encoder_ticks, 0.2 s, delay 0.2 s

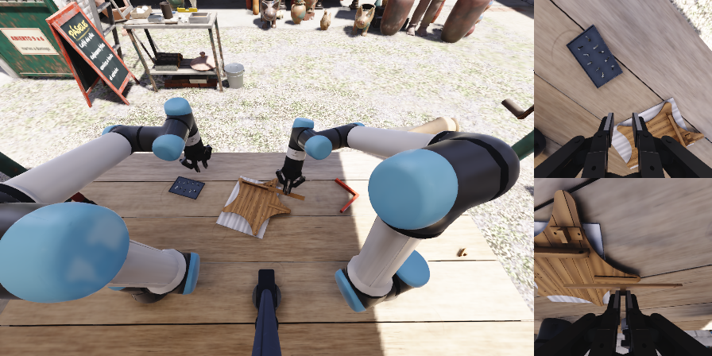R joints 18 12 112 103 73 33, 398 -92 106, -42 17 -89, -32 -95 -3, 7. L joints 2 -7 121 114 90 -137, 460 270 190, 0 1 -100, 65 -76 -1, 26. Camera -87 -1 855, 59 0 -81, -1 -100 0
2258,2188,3323,3221,2880,2426,7,2076,1964,3422,3340,3076,489,26

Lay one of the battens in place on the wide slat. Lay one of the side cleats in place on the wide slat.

2342,2303,3219,3150,2764,2477,0,2077,1964,3421,3339,3077,488,26
